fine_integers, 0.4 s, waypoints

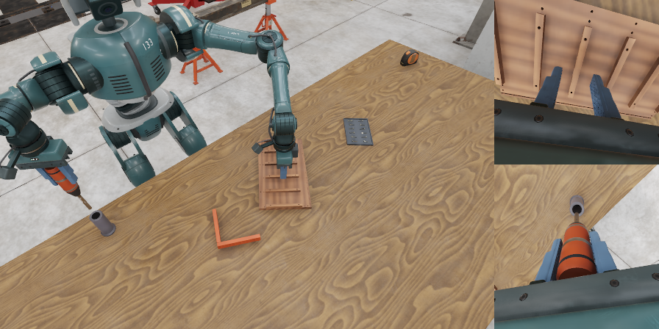R 336 -332 274, 0 0 -100, -57 -82 0, 36. L 557 230 55, 0 1 -100, -78 63 0, 40. Base. Camera 1017 -218 851, -54 36 -76, 62 78 -7
33569,-33150,27354,-29940,9467,42,3647,55715,22994,5529,-13507,28347,82,4033,0,0,0

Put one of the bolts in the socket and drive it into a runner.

33579,-33066,27491,-29948,9453,43,0,55722,23055,5494,-13514,28352,64,4033,653,2435,1
